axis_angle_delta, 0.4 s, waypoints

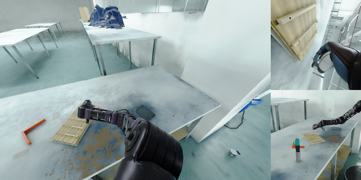R 567 -441 74, -5 -80 -59, 100 -3 -5, 0, tips 14 34 90, 16 45 92, 5 36 61, -9 34 53, -18 33 48. Base. Head -70 39. Camera 80 -84 639, 26 -73 -63, -94 -33 0

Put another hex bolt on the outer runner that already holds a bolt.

position: 1.4 -0.5 -0.7; rotation: -0.99 0.07 0.08 10.4; thumb: 0.0 0.1 -0.1; index: 0.1 0.0 0.0; middle: 0.0 0.0 0.0; ring: 0.0 0.0 -0.1; little: 0.0 0.0 -0.1
base: 0.0 0.0 -0.1
head: 0.1 0.0
